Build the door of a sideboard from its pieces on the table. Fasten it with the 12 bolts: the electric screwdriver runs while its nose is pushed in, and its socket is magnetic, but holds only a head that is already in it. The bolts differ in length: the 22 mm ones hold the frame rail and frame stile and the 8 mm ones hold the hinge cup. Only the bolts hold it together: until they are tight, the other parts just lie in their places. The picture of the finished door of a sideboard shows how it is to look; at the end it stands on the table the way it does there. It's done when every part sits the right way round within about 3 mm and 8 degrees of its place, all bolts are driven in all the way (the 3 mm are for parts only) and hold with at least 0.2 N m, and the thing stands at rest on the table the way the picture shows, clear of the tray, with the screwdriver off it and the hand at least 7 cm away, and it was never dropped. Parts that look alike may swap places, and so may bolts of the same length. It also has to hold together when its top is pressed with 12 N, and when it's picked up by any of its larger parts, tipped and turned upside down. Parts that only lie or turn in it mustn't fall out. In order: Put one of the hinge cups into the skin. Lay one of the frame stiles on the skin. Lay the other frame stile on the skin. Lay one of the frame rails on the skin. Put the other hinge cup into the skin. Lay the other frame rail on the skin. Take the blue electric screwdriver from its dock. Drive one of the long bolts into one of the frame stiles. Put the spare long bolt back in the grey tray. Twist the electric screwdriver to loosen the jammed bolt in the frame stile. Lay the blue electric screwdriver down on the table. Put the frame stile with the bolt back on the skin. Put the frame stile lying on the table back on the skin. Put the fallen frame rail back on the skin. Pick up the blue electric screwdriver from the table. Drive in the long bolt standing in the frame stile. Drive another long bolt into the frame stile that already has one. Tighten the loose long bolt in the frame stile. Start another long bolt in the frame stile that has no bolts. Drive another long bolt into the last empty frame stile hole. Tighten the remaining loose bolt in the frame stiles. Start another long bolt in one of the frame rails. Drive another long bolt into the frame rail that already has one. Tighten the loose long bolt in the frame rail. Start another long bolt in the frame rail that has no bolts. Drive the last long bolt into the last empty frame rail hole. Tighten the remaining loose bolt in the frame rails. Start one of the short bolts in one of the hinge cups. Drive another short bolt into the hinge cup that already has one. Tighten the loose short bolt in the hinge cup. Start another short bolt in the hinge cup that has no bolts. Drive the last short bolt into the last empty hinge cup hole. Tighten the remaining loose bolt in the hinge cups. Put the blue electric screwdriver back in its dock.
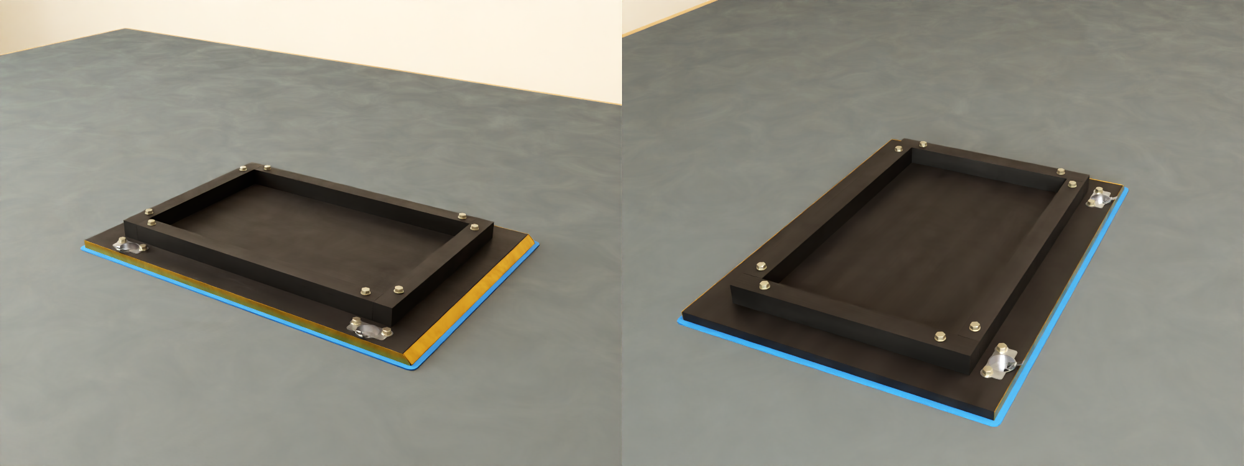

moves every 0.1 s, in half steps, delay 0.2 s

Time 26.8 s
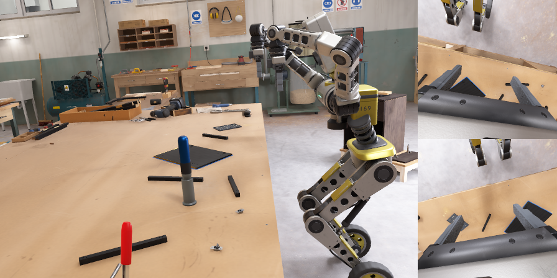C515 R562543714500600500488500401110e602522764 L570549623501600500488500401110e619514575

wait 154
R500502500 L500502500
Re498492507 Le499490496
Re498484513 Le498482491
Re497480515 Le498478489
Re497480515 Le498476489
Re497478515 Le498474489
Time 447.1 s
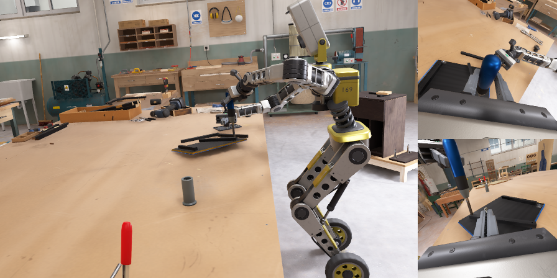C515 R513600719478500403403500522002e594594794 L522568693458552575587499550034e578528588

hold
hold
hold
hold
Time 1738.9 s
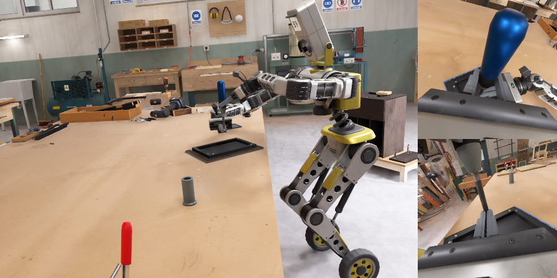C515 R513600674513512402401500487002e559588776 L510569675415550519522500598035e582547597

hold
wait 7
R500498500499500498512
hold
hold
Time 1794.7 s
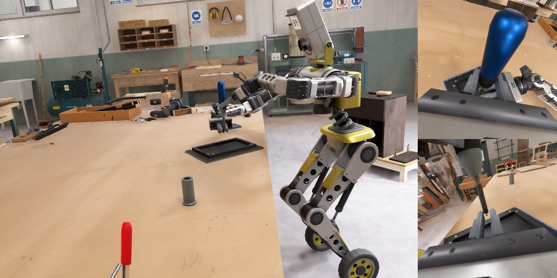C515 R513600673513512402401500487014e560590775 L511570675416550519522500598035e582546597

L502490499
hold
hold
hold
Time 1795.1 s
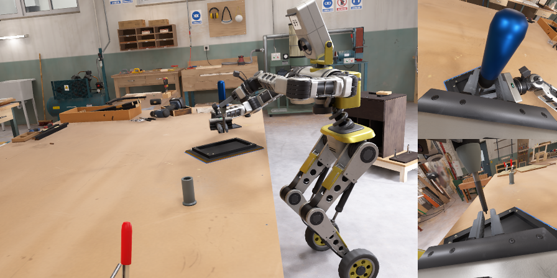C515 R513600673513512402401500487014e560590775 L511569674415550519522500598035e583546597

L500498500
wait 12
R500500506 L500496500
R499500514 L500494500
R496498530503502495500 L501492504500502500500
R494498545508504488497 L502494509500506500500
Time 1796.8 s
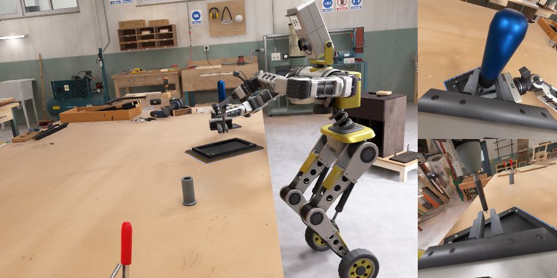C515 R513600674513512402401500487014e560590775 L510569674415550519522500598035e583546597

R493500562516508476500 L507500526499518498500
R496506572525512462497 L512508545499532498500
R499510578533518450500 L519520568499546496500
R500512579537522444500 L525530584499558496500e494506508
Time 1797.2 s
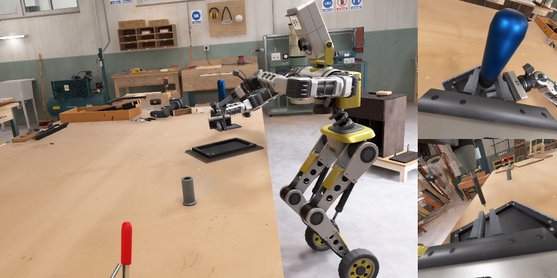C515 R512600683511517402401510491011e562587782 L511568677417551524528500596035e583545597

R500512579537528442500 L529536594499566498500
R502512578537532442500 L532536594501568502500
R500512579537536444500 L531536584504564502500
R500512582536540447500 L525536571505554503500
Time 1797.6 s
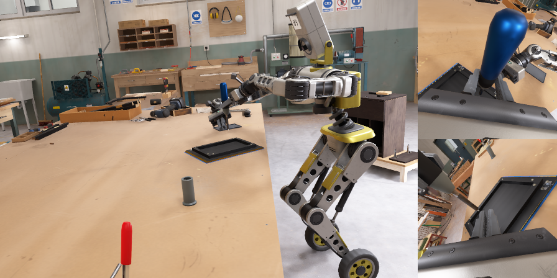C515 R511602699506538408413547514007e565576795 L516574694434553553563500578035e581547599

R501512584535544449500 L519534552505538503500
R503512582533548450500 L513534534503524503500
R500510582533550453500 L506524516503512503500
R497510582533554456500 L502516506
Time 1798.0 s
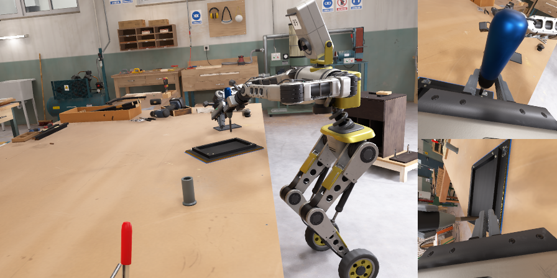C515 R511605717500560420445567550007e570565803 L521583709459551576588499547035e577551604

R497510582531556460500 L500508500
R498510581530560464500
R500508582529562467500
R501506584529564469500
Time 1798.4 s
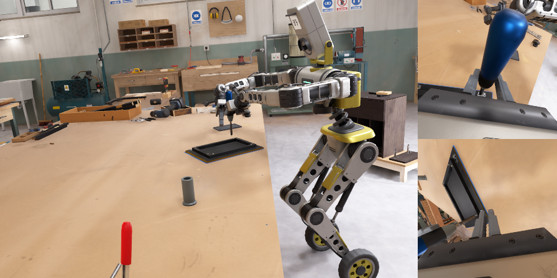C515 R511607735494578438493562578007e574559808 L521587712463549579590500543035e577555605

R502508585527566474500
R502510585526568478500
R500510585524570482500
R497506585524570488500
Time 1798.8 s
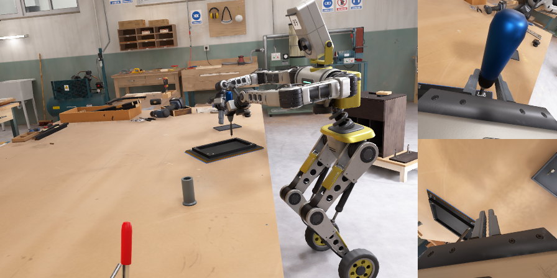C515 R511609752489591460543541581007e579556811 L522587712463549579590500543035e577555605

R499510578522564492500
R501516565519556494500
R501524547513540497500
R502530527509524498500
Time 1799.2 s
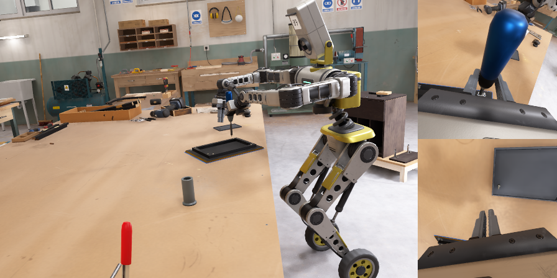C515 R511611770484597483581523554007e583555814 L522587712463549579590500543035e577555605

R503528513e500496500
R501520502502504499500
R499510498
R500506500500500500500
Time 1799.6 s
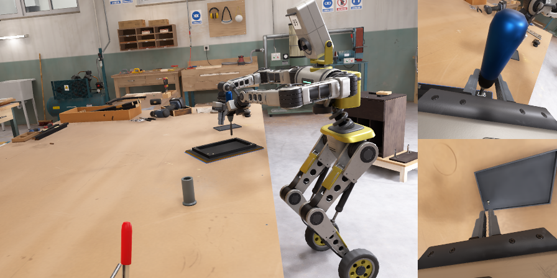C515 R511617777483598493591518538007e584555814 L522587712463549579590500543035e577555605

R500500500
hold
hold
hold
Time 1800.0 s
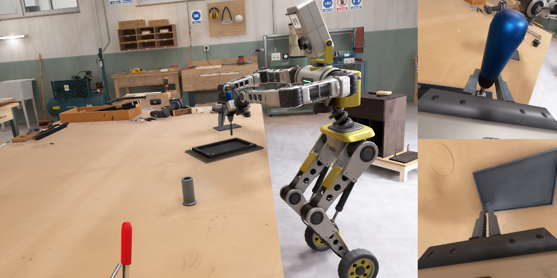C515 R511618777484598493591518537007e584555814 L522587712463549579590500543035e577555605

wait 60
R500506503 L503498503
R500512506 L505498506
R498518507 L512498511
R498518504 L515500511
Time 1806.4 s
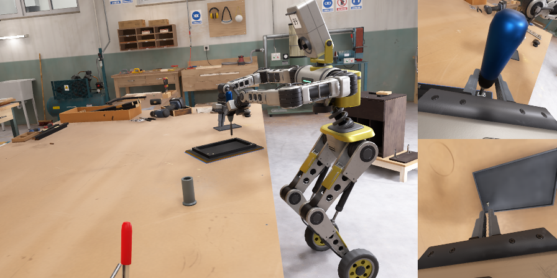C515 R511619777483598493591518537007e583555814 L522587712463549579590500543035e577555606

R498516501 L515502511
R500512500 L514506509
R500508500 L508512506
R500506500 L503516503
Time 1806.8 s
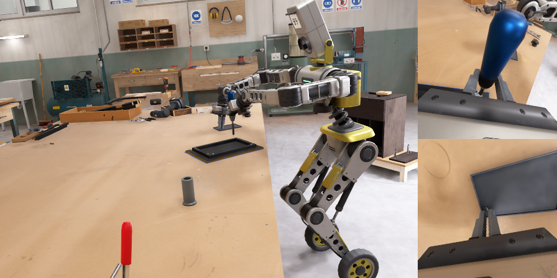C515 R510622778483598493591518537007e583555814 L524587714463549579590500543035e576554606

R501504502 L500516500
R504502502 L502512499
R505500503 L502508499
R508500503 L500506500
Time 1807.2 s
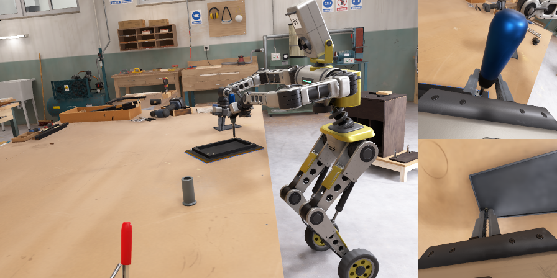C515 R510624778483598493591518537007e583556814 L525591715463549579590500543035e576556607

L500504500
R504500502502500499500 L500502500
R501500502502500493500 L500502500
R500502500505500488500
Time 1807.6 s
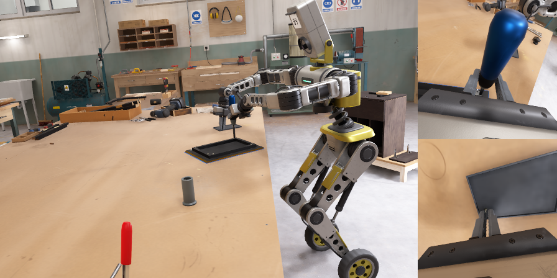C515 R512624779483598493591518537007e584556814 L525592715463549579590500543035e576558607

R499504498507500483500 L500502500
R497504497507500481500
R497504497507500483500
R499504498505498490500 L500500500
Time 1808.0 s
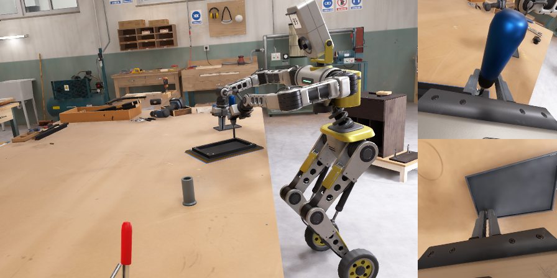C515 R512624779493600497592507538007e580556812 L525593715463549579590500543035e576558607

R500504500502498496500
hold
hold
R500502500500500500497
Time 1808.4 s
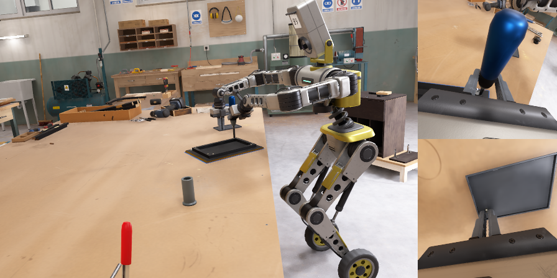C515 R512624779500600500592500539007e576557809 L525593715463549579590500543035e576558607

hold
hold
hold
hold
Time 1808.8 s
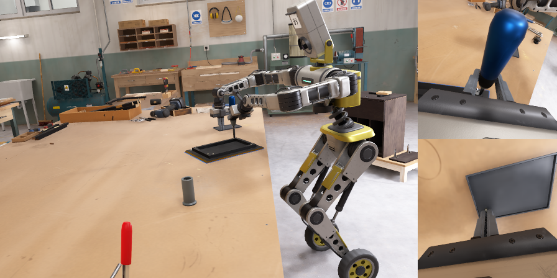C515 R512624779500600500592500539002e576557809 L525594715463549579590500543035e576558607

hold
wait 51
L503498500
hold
hold
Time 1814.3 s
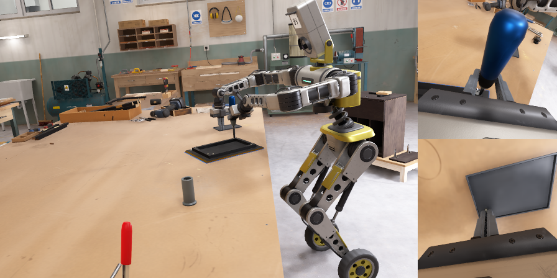C515 R512624779500600500592500539002e576557809 L525593715463549579590500543035e576558607

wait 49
L502498499
hold
hold
L500500500
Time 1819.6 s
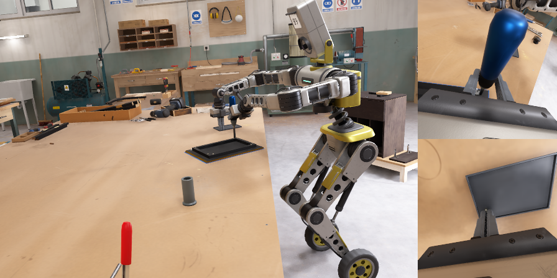C515 R512624779500600500592500539002e576557809 L526593715463549579590500543035e576558607

hold
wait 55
L497498500
hold
hold
